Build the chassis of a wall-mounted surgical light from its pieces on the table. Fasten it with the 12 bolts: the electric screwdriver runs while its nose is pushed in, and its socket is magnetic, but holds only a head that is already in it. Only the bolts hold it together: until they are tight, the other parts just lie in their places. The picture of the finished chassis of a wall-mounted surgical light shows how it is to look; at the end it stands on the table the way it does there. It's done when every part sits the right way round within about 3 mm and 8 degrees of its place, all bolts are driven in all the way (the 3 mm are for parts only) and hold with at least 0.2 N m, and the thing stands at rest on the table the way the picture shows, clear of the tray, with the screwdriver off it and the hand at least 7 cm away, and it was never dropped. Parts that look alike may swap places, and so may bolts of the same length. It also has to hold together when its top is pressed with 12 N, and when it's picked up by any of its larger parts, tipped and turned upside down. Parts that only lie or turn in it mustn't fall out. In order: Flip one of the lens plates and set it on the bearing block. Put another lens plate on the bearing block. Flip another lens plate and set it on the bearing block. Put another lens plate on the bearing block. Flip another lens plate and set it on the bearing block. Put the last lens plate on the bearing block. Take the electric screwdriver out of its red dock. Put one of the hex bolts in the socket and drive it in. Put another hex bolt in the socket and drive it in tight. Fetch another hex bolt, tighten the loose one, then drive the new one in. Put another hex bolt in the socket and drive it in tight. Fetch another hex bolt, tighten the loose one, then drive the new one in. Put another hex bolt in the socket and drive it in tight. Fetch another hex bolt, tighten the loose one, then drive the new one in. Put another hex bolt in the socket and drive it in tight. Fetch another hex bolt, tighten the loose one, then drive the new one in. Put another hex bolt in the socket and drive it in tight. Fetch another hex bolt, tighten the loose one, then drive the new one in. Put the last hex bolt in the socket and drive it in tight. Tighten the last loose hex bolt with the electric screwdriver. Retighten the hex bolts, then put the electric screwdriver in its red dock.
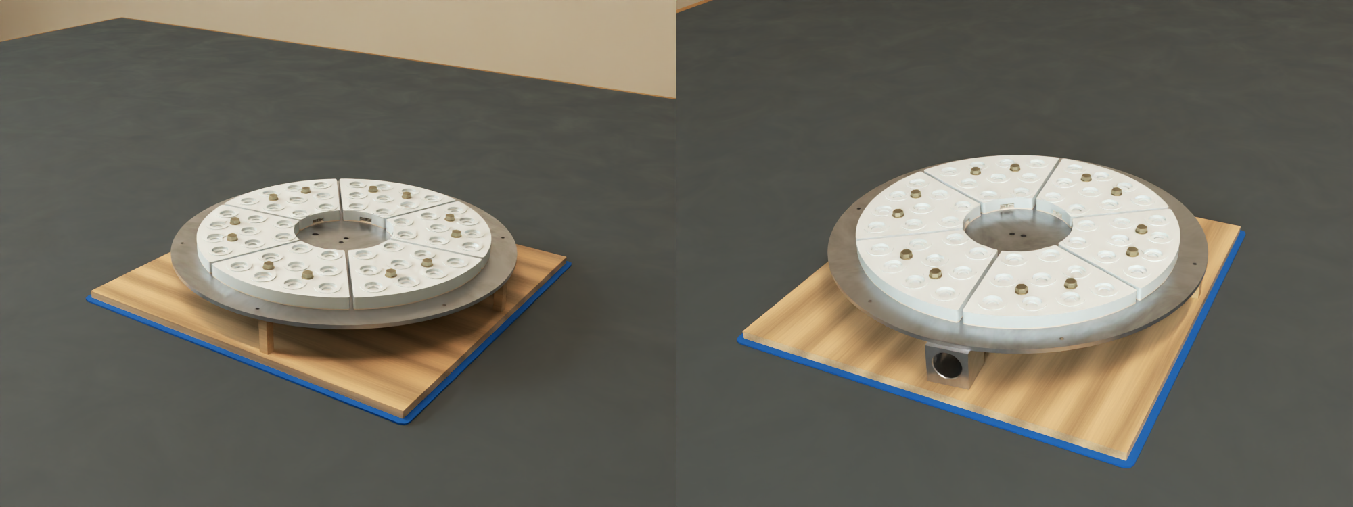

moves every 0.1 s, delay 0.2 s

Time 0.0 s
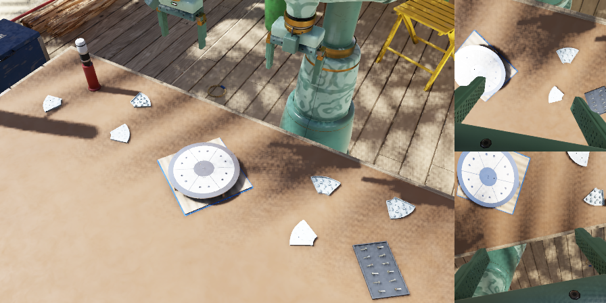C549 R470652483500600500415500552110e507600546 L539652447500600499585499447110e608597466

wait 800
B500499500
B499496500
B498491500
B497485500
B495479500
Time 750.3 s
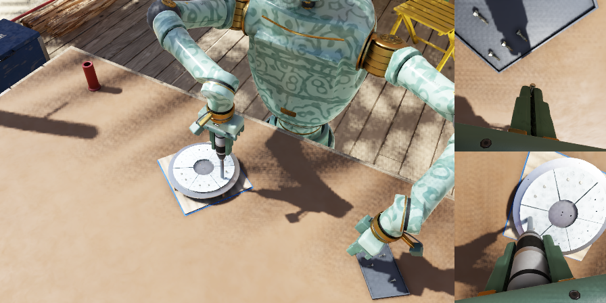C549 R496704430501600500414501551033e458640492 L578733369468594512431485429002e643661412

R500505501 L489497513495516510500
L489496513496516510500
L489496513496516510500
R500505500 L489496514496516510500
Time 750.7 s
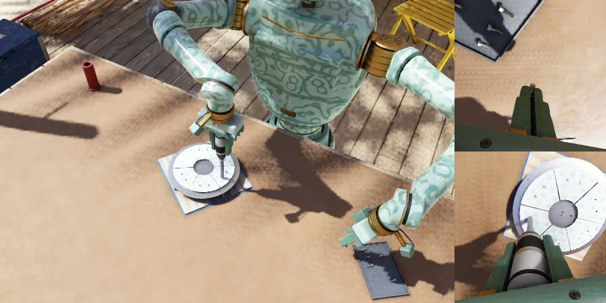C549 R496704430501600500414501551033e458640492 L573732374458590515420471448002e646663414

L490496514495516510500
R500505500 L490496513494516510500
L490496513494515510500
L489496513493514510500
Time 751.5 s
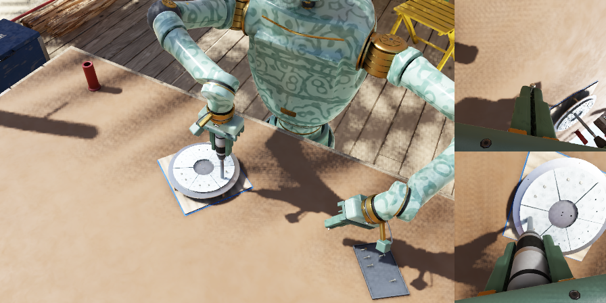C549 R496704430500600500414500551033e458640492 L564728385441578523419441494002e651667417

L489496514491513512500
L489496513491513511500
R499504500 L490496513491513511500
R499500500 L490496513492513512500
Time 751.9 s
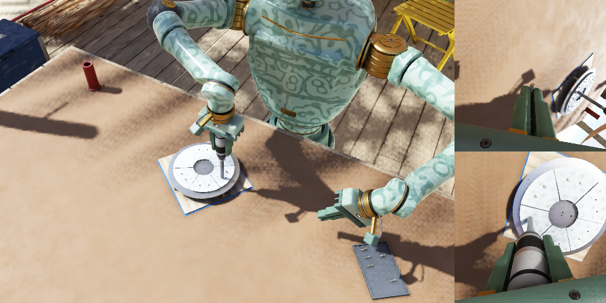C549 R496704430500600500414501551033e458640492 L560727391434570526431429516002e653669418

R499497501 L490495513491512512500
L490495513490511512500
R500500501 L490495513489511512500
L490495513489510512500e502502503
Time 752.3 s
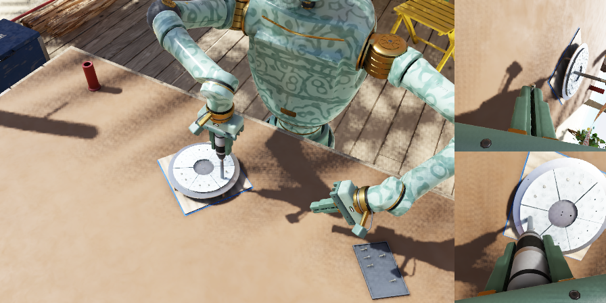C549 R495703430501600500414501551033e458640492 L555725396427562530449422537002e654671419

L490495513489509512500
L491496514488509513500
L491497514488509513500
L490496513488509513500
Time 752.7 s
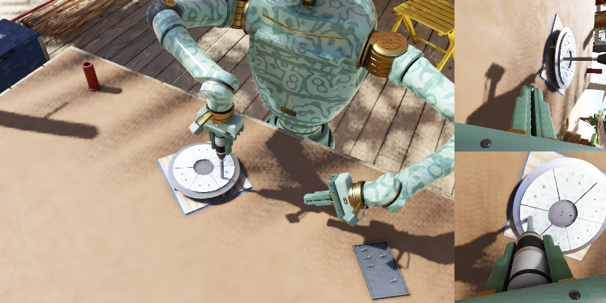C549 R495703430501600500414501551033e458639493 L551723402422554532470423556002e655673420

L490495513488509513500
L491494513488509513500
L491494514488508512500
L490495514488508512500
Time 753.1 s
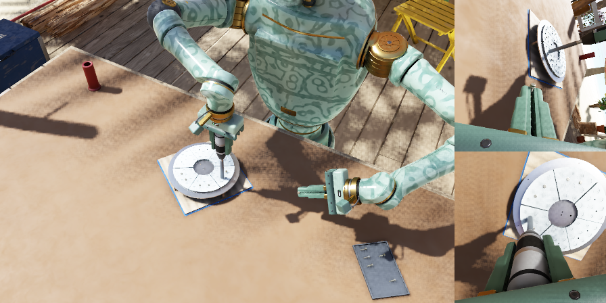C549 R495703430501600500414501551033e458639493 L547721407416543534492430571002e656676421

L490496514488507513500
L490495513487506513500
L491495513487504513500
L491495513487504513500
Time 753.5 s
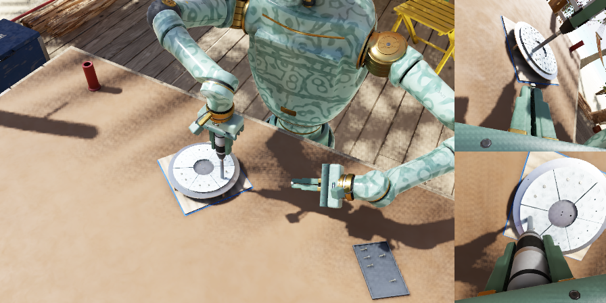C549 R495703430501600500414501551033e458639493 L543719413413534536513444582002e655680421

L490495513486504514500
L490495513486504514500
L491495513486504514500
L491495513486504513500
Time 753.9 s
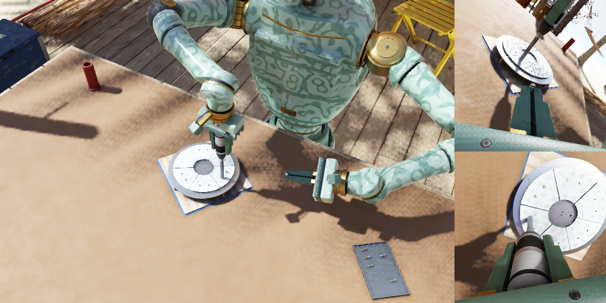C549 R495703430501600500414501551033e458639493 L539716419410523536527466590002e655685423

L492495512487504513500e496512502
L493495512489503512500
L493496510490503510500
L495498507493502507500
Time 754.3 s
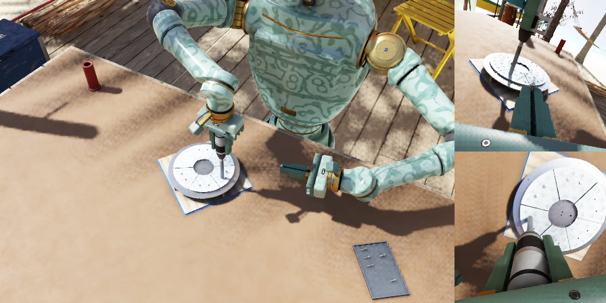C549 R495703430501600500414501551033e458639493 L536714424408513538536489593002e654690424

L497499504496501504500
L499499503
L500499501
hold
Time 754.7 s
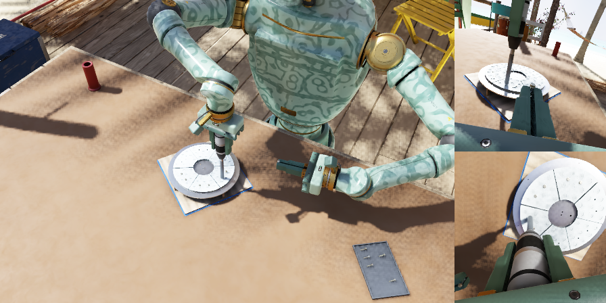C549 R495703430501600500414501551033e458639493 L534714427408508539539501592002e653694425

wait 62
R500501501
R500502501
R500504500
R500506500
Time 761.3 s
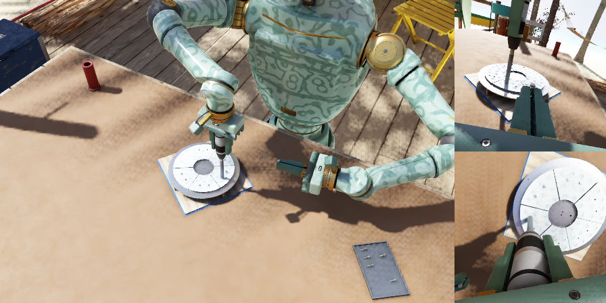C549 R495703430501600500414501551033e458639493 L534713427408508539539501592002e653694425

R500506500
R500505501
R500505501
hold
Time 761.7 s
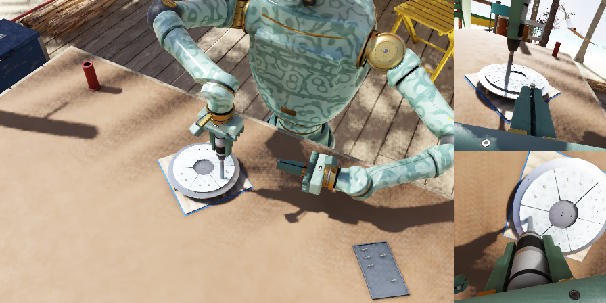C549 R496704430501600500414501551033e458640492 L534713427408508539539501592002e653694425

hold
hold
hold
hold
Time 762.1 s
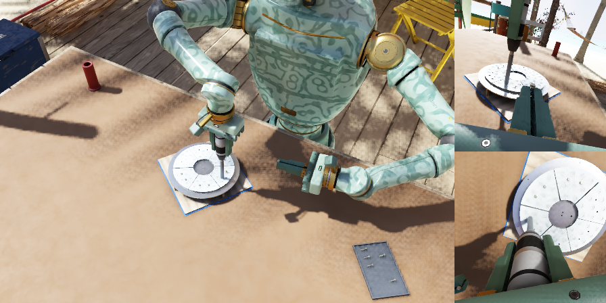C549 R496704430500600500414501551033e458640492 L534713427408508539539501592002e653694425

hold
R500505500
hold
hold
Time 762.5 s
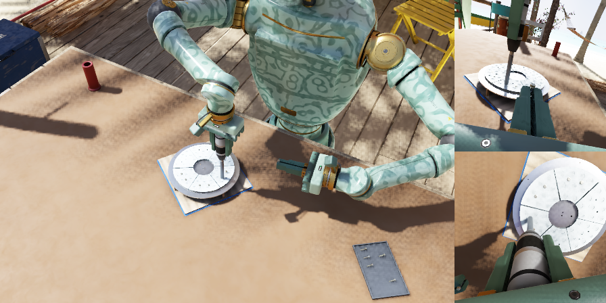C549 R496704430500600500414501551033e458640492 L534713427408508539539501592002e653694425

hold
hold
hold
hold
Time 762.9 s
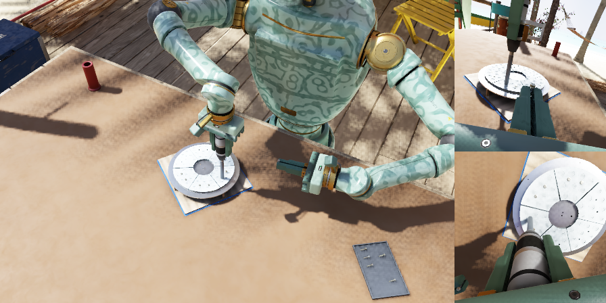C549 R496705430500600500414500551033e458640492 L534713427408508539539501592002e653694425

hold
hold
hold
hold
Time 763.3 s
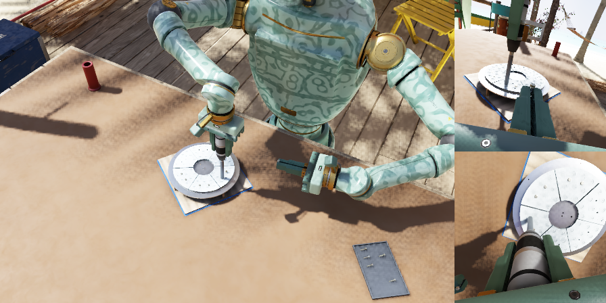C549 R496705430500600500414500551033e458640492 L534713427408508539539501592002e653694425

hold
hold
hold
hold
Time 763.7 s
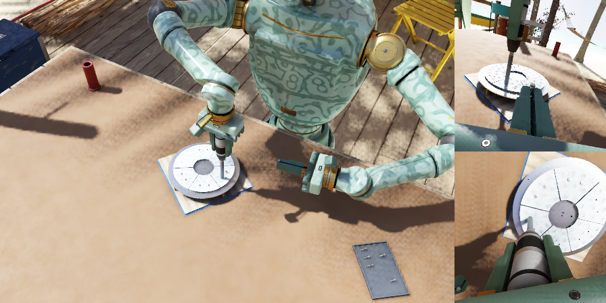C549 R496705430500600500414500551033e458640492 L534713427408508539539501592002e653694425

hold
hold
hold
hold
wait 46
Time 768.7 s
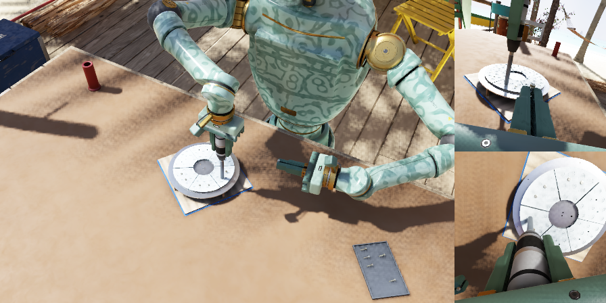C549 R496705430500600500414500551033e458640492 L534713427408508539539501592002e653694425

hold
hold
hold
hold
